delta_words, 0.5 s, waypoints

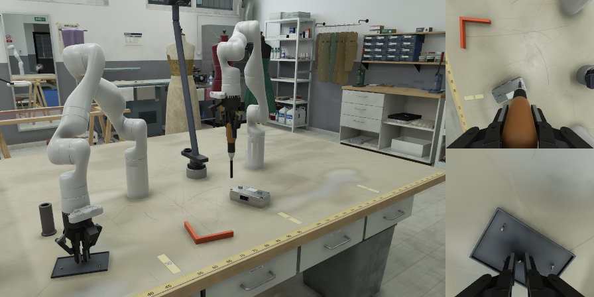R -405 566 905, 0 100 0, -69 0 -72, 13. L 34 311 1376, 1 100 -1, -46 2 89, 36. Camera 599, 0 27 96, 100 0 0

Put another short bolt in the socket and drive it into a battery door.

R up 12 away 2 ccw 2 open 1 L up 2 tipleft 1 close 15
